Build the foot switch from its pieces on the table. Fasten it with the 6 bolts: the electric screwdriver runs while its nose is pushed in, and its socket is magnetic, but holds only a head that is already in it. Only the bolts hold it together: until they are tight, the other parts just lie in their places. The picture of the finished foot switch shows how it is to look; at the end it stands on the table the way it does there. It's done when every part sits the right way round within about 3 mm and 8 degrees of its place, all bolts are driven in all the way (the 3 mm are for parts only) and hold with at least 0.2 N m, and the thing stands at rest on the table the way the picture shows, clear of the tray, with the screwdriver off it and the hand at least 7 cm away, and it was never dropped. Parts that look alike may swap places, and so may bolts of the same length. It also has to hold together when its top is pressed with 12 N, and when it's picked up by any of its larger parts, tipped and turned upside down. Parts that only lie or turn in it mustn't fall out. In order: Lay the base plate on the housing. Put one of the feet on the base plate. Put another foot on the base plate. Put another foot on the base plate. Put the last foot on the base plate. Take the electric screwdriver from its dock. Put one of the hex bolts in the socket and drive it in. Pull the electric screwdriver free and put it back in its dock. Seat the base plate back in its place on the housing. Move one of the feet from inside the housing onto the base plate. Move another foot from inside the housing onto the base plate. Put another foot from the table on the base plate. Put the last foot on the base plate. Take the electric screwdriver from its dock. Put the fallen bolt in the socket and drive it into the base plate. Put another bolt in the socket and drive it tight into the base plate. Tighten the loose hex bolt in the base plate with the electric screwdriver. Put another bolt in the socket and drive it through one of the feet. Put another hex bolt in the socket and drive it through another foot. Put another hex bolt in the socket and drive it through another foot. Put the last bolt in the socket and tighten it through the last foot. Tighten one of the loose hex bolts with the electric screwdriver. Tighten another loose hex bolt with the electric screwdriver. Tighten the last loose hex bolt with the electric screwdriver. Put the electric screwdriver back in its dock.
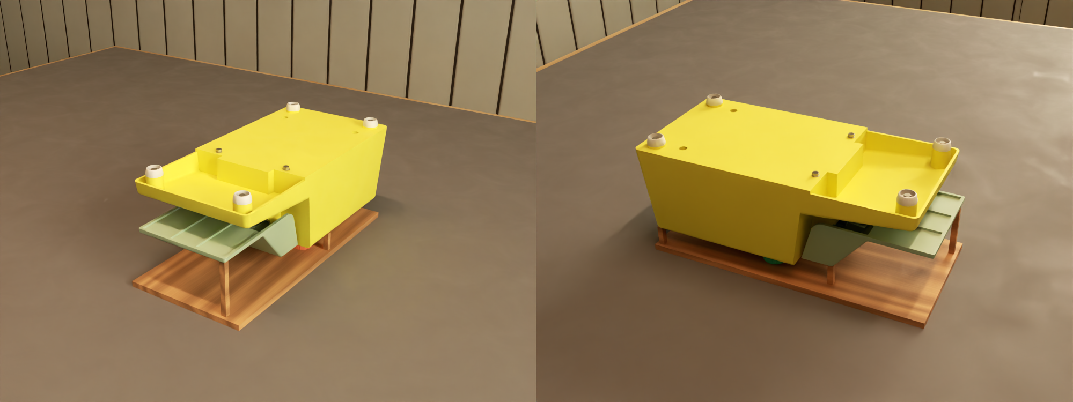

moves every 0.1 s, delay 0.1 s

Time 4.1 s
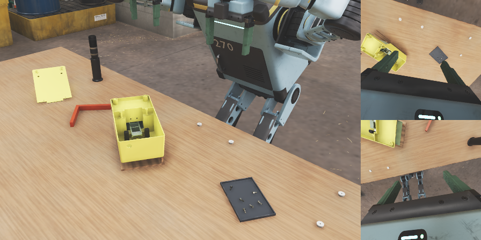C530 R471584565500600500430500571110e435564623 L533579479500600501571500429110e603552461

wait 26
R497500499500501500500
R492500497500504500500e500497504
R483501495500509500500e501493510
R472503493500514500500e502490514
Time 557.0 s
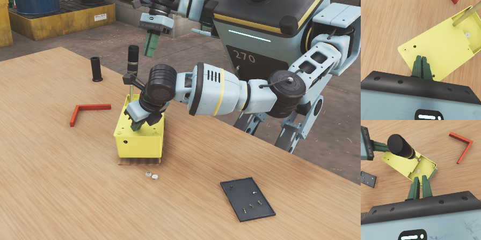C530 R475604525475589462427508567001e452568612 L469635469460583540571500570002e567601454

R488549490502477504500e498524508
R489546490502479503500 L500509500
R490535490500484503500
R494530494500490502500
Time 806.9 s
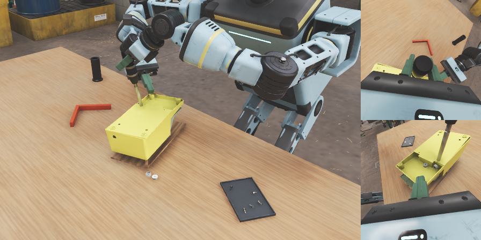C530 R477634526537548420410498457000e459587644 L457600505433566534533486593032e561590458

hold
hold
hold
hold
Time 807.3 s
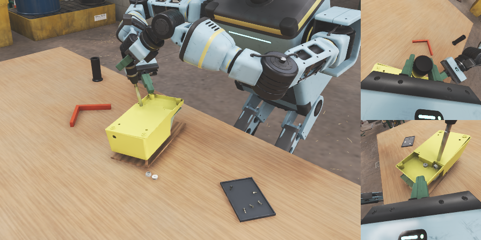C530 R477634526537548420410498457000e459587644 L457600505433566534533486593032e561590458

hold
hold
L497506493505499498500
L497506493505499499500
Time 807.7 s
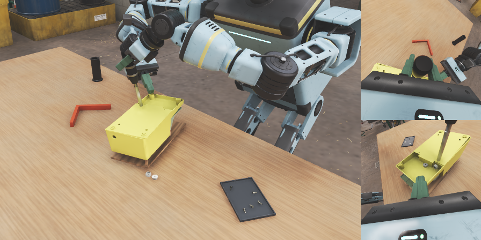C530 R477634526537548420410498457000e459587644 L457600505433566534533486593032e561590458

L497506492506498499500
L497506492506498499500
L497505491506498500500
L497505491506498500500
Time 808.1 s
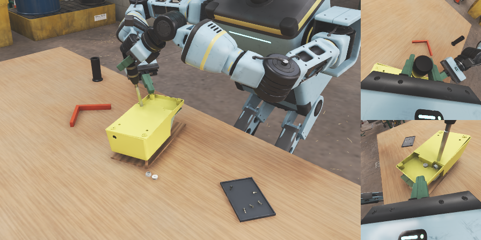C530 R477634526537548420410498457000e459587643 L458600504432564535534485593032e562591457

L497505491507498500500
R499517502 L496505491
hold
L495506492
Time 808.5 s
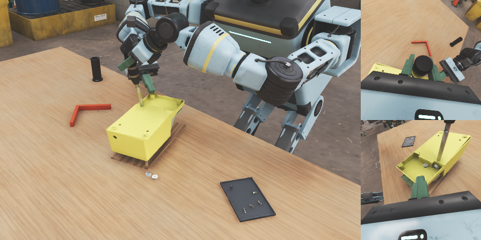C530 R478634526537548420410498457000e459587643 L458600503431562536534483593033e563592455

hold
hold
L495506492
hold
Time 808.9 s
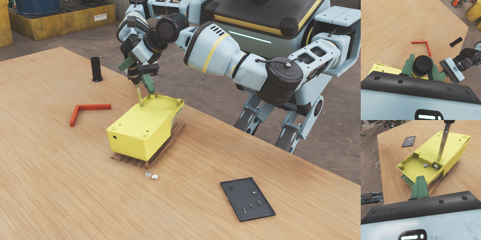C530 R478634526537548420410498457000e459587643 L458600503430562536534483593033e563592455

hold
hold
hold
hold
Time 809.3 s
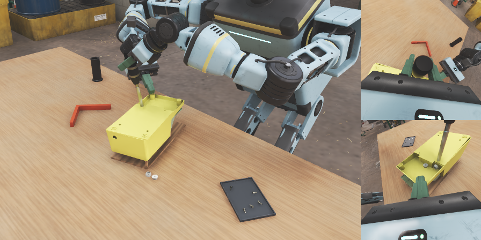C530 R478634526537548420410498457000e459587643 L458600503430562536533483593033e563592455

hold
hold
hold
hold
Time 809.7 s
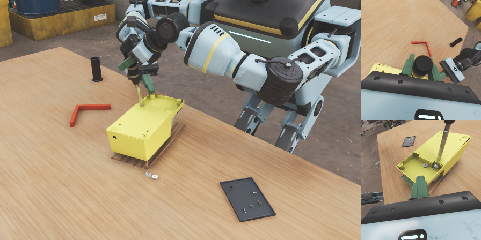C530 R478634526537548420410498457000e459587643 L458600503430562536534484593033e563592455

hold
hold
hold
hold
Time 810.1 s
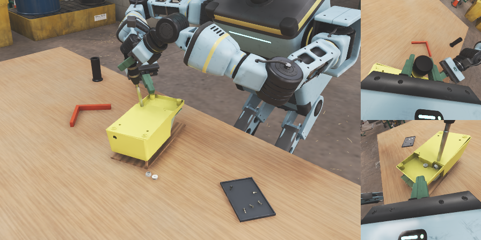C530 R478634526537548420410498457000e459587643 L458600503430562536534483593033e563592455

hold
hold
hold
hold
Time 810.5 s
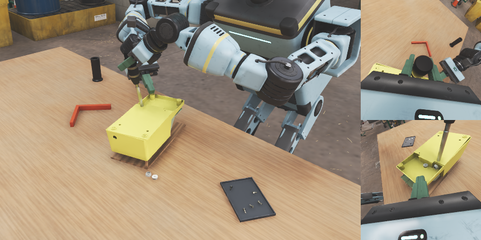C530 R478634526537548420410498457000e459587643 L458600503430562536533483593033e563593455

hold
hold
hold
hold
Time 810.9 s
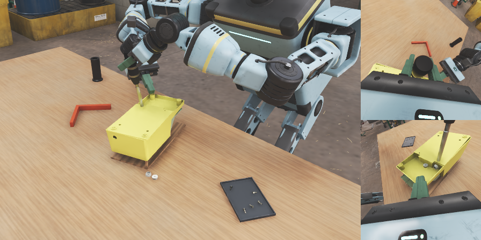C530 R478634526537548420410498457000e459587643 L458600503430562536533483593033e563593455

hold
hold
hold
L497506491505499499500
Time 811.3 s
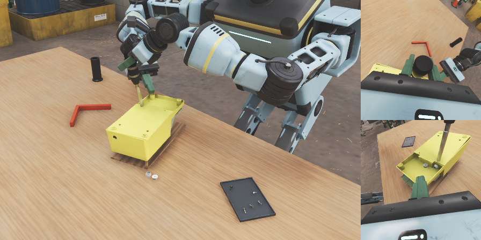C530 R478634526537548420410498457000e459587643 L458600503430562536533484593033e563593455

L497506490506498500500
L498506490506498500500
R498517502 L498505490506498500500
L498505490506499500500
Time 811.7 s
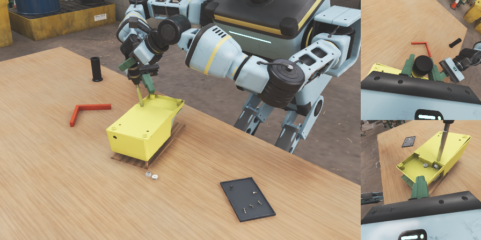C530 R478634526537548420410498457000e459587643 L459600503429560537534483593033e564594454

L497505490506498500500
L498506489506498500500
L498506489506498500500
hold
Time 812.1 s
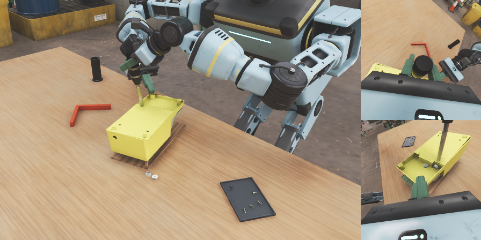C530 R478634526537548420410498457000e459587643 L460600502427557538534482592033e566595453

hold
hold
hold
hold
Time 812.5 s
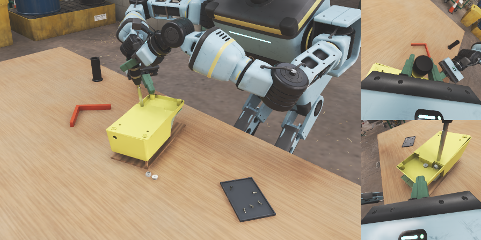C530 R478634526537548421410498457000e459587643 L460599502427557538534482592033e566596453

hold
hold
R499517502 L495506492504499498500
hold
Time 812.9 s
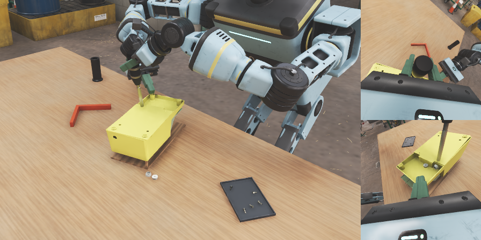C530 R478634526537548420410498457000e459587643 L460599502427557538533482592033e566596453

L496506493
hold
hold
hold
